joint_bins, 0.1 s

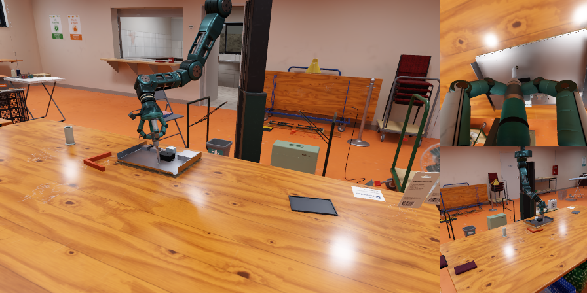R joints -39 23 63 48 -76 108, 358 355 121, -16 9 -98, 26 -96 -13, 24, tips 0 -21 135, 19 11 134, -16 9 134. Torso joints 816. Base. Camera 231 1474 494, -12 -93 -34, -99 11 5

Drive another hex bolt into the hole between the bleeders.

130 129 124 131 127 125 15 128 128 128 128 128 128 128 128 128 128 128 128 128
